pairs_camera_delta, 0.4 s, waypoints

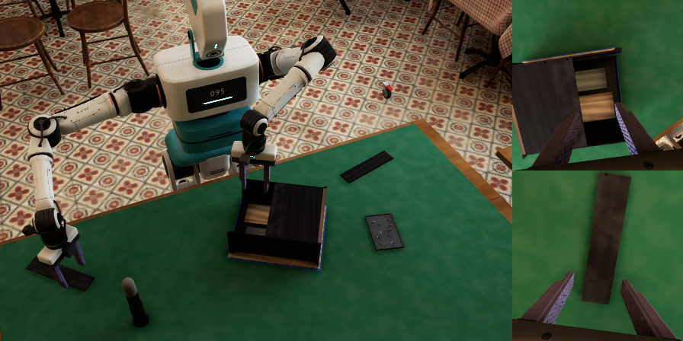R -581 324 1600, 1 70 71, 37 -66 65, 79. L -3 49 1594, 1 70 71, -99 -11 12, 59. Base. Camera 2160, -2 -70 -71

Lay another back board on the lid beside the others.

L: position x=+112 y=-16 z=-14 rotation rx=-3.2 ry=-12.6 rz=-21.3 | base forward=+0 left=+0 turn_left=+0.0
